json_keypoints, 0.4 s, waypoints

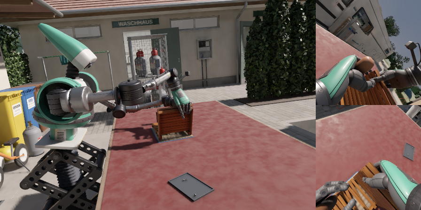R 637 -7 164, 5 47 -88, 37 -83 -42, 0, tips 24 47 124, 19 69 123, 3 54 128, -12 53 120, -28 103 103. L 653 58 192, -18 -98 2, -98 18 0, 24, tips 15 -23 125, 21 -63 126, 4 -62 125, -13 -63 121, -28 -65 109. Base. Camera 359 -1144 481, 12 97 -22, 99 -14 -9
{"right": {"points": [630.7, -62.8, 270.2, 633.1, 1.6, 168.5, 640.5, -15.0, 160.1], "thumb": [24.2, 47.1, 123.8], "index": [18.7, 68.6, 122.6], "middle": [3.0, 54.2, 127.8], "ring": [-12.4, 53.5, 120.3], "little": [-28.2, 102.5, 103.1]}, "left": {"points": [674.5, 176.5, 189.7, 631.6, 62.3, 191.7, 675.3, 54.5, 191.6], "thumb": [15.5, -23.1, 124.8], "index": [20.7, -62.6, 125.7], "middle": [3.9, -62.4, 125.5], "ring": [-12.8, -62.8, 121.3], "little": [-27.6, -64.6, 109.4]}, "base": [0.0, 0.0, 0.000]}

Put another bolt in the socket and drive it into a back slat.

{"right": {"points": [629.3, -58.3, 272.5, 631.2, 4.6, 169.9, 638.7, -12.0, 161.8], "thumb": [22.9, 87.4, 97.8], "index": [19.9, 55.4, 120.4], "middle": [5.3, 32.9, 116.5], "ring": [-12.4, 54.1, 120.6], "little": [-28.1, 103.0, 103.1]}, "left": {"points": [679.2, 195.8, 202.7, 637.1, 82.0, 203.6, 672.0, 74.7, 203.6], "thumb": [14.7, -31.5, 124.6], "index": [20.8, -62.3, 124.9], "middle": [3.9, -62.7, 125.1], "ring": [-12.7, -63.3, 121.2], "little": [-27.7, -64.7, 109.3]}, "base": [-0.1, 0.0, 0.000]}
